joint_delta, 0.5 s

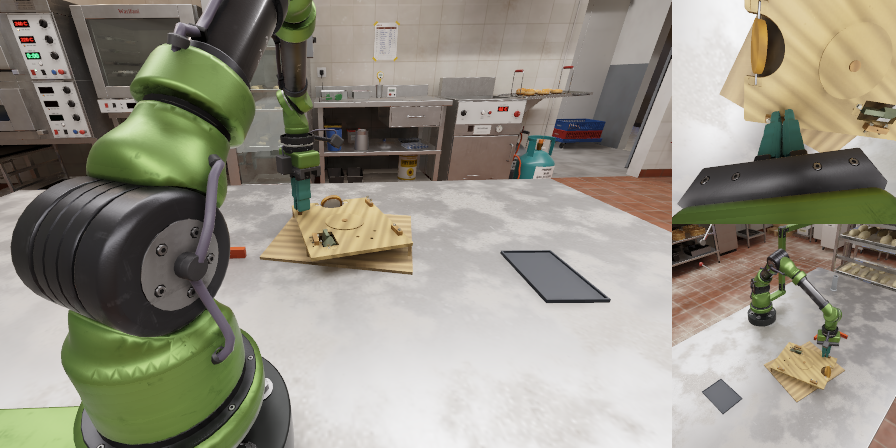R joints 25 42 26 87 -39 65 -134, 478 -64 58, 0 0 -100, -84 -54 0, 6. Camera -174 -122 314, 90 -2 -43, -3 -100 -1

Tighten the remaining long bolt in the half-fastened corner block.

R448479419510576480867501
